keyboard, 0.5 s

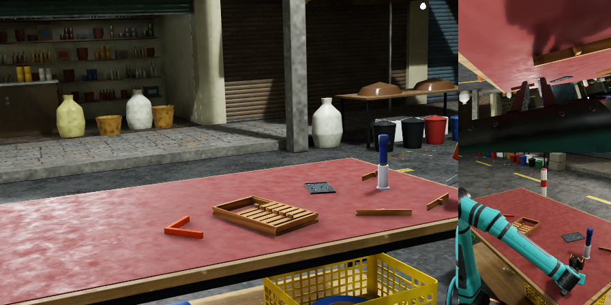R 751 468 1744, -56 59 58, -71 0 -70, 24. Base. Camera 532, -1 19 98, 100 5 0

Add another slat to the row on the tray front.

> a32 f26 s68 i1 q2 j1
